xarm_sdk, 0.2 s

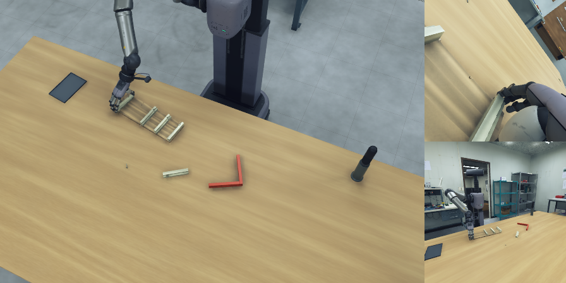R 537 -256 20, 0 -3 -100, 98 -20 1, 81, tips 13 -16 100, 18 94 102, 3 94 103, -10 88 102. Base. Camera 1391 627 1552, -47 -25 -85, -46 89 -1
arm.set_servo_cartesian([537.3, -256.4, 20.0, 179.6, 1.7, 78.6])
arm.set_gripper_position(850)
arm.move_thumb(12.6, -16.3, 99.6)
arm.move_index(18.1, 93.9, 101.6)
arm.move_middle(3.4, 93.8, 103.1)
arm.move_ring(-10.3, 88.0, 101.9)
base.move(0.0, 0.0, 0.0)

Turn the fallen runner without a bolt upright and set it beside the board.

arm.set_servo_cartesian([538.4, -252.9, 21.6, 179.9, 14.2, 78.6])
arm.move_thumb(12.1, -14.1, 100.3)
arm.move_index(17.6, 88.9, 103.6)
arm.move_middle(3.3, 92.7, 103.0)
arm.move_ring(-10.4, 87.8, 102.0)
base.move(0.2, 0.0, 0.0)
